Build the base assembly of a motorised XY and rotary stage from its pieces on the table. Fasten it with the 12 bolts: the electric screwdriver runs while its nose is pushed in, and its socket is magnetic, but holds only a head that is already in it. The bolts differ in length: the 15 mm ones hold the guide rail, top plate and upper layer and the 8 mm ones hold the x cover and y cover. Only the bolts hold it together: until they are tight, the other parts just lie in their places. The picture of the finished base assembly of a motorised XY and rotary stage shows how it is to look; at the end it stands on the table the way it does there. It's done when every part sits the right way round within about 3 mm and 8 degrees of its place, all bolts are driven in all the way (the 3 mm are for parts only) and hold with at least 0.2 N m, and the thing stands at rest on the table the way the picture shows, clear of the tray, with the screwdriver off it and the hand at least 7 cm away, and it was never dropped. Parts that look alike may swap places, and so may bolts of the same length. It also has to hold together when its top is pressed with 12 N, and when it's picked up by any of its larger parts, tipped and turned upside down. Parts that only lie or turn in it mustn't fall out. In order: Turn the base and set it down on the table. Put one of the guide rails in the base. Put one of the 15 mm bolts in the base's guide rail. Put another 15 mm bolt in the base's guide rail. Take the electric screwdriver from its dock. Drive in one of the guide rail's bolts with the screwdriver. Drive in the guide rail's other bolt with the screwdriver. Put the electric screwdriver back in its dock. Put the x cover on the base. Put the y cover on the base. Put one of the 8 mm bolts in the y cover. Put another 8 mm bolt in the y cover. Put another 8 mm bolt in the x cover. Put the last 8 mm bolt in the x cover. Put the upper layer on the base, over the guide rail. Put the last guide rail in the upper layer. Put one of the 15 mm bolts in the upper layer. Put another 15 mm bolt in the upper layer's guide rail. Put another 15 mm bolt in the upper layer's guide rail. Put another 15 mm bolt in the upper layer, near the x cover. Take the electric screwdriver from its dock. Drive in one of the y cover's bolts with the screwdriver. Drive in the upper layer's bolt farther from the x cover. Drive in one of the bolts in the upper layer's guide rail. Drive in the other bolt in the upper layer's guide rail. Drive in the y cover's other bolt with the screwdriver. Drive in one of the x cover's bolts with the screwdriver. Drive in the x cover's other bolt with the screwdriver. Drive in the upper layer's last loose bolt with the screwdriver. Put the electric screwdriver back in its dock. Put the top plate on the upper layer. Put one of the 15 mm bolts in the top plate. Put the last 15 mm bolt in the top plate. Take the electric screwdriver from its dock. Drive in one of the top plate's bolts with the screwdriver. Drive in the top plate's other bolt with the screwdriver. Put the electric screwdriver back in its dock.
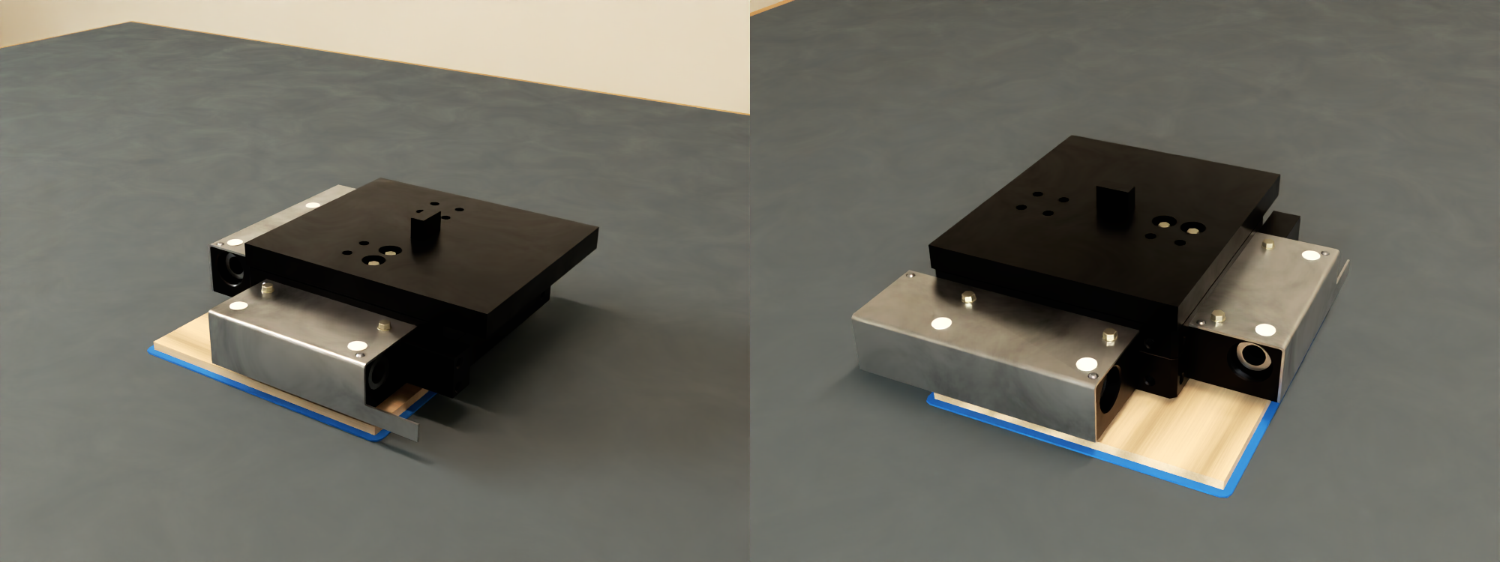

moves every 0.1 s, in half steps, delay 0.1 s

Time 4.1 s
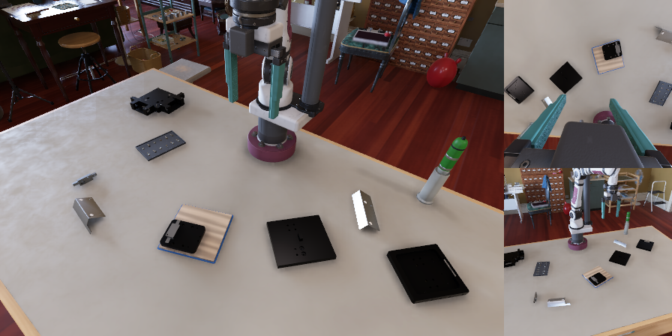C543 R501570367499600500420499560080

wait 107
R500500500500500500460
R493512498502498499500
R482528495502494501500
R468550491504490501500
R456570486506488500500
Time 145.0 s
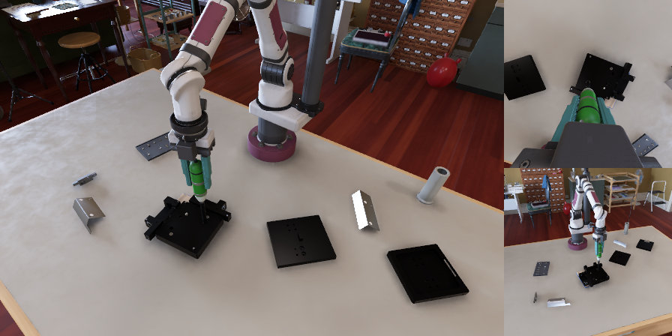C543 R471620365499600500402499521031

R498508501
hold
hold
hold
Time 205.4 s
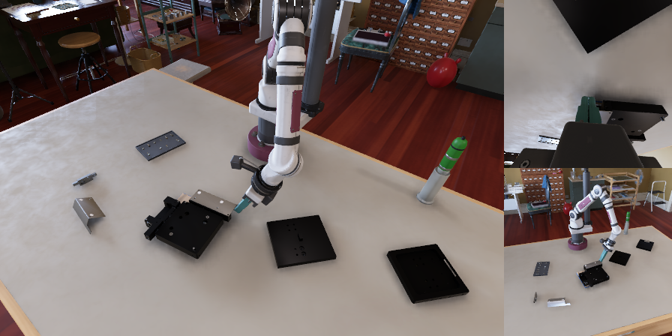C543 R492655376458588521454499411000

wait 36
R500502500
hold
R499502498
R499502498
R500504500
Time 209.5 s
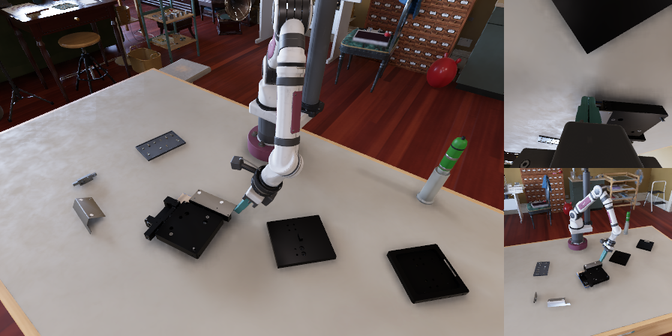C543 R492656375458588521454499411000

hold
hold
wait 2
R498502501
hold
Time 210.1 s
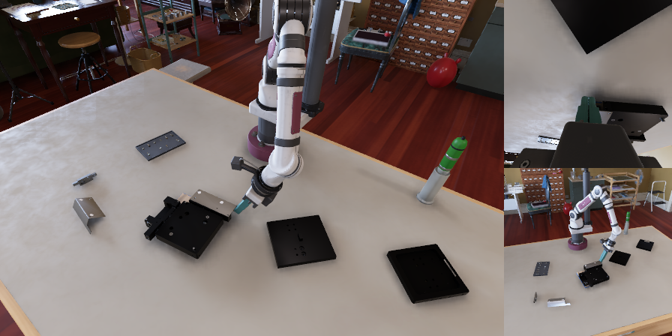C543 R492656376458588521454499411000

R498500501
R498500501
hold
R500502500
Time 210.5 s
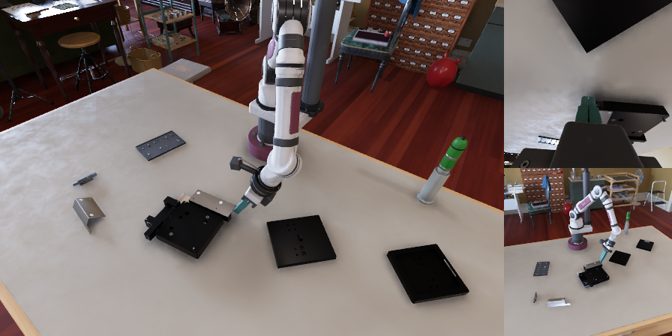C543 R492656376458588521454499411000

hold
R500504500
R502502499
hold
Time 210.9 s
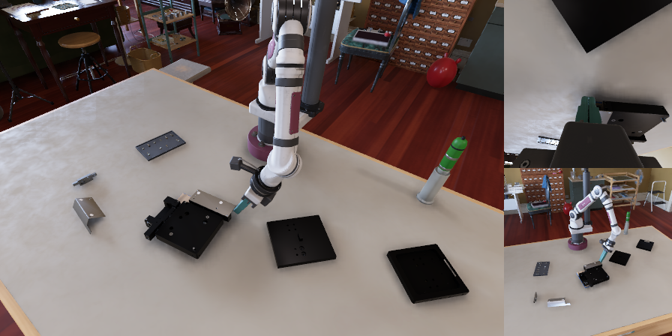C543 R492656376458588521454499411000

hold
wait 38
R500502500499500498514
R500502500499500498507
hold
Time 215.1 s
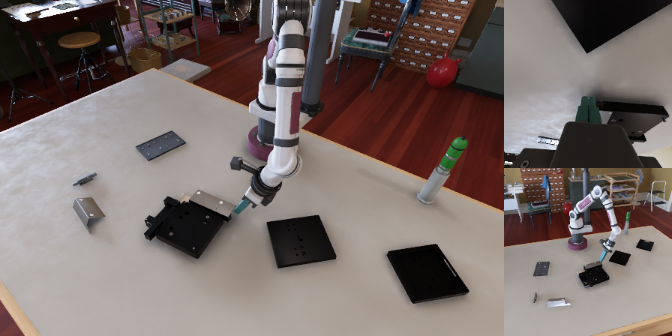C543 R492657376458588521454499411004

hold
hold
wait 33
R504500499
R513498494
